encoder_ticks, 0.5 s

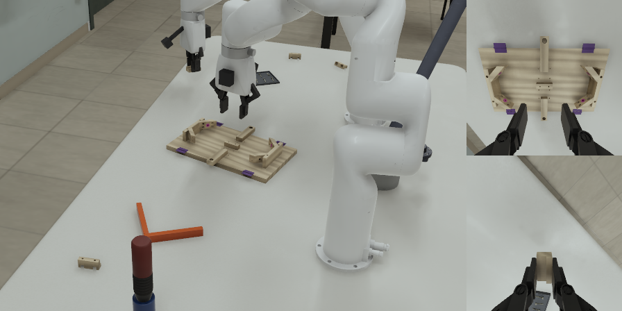R joints -11 31 3 99 0 52 -52, 629 -407 81, -3 3 -100, 69 -73 -5, 21. L joints 83 14 -39 119 12 51 -69, 403 -28 137, 0 0 -100, -96 28 0, 50. Camera 65 1464 896, 19 -84 -51, -97 -24 4
1926,2400,2081,3178,2048,2638,1461,21,2995,2208,1605,3401,2182,2624,1268,50

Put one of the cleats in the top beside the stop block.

1996,2344,2059,3184,2144,2791,1839,0,2995,2183,1610,3423,2165,2605,1229,55
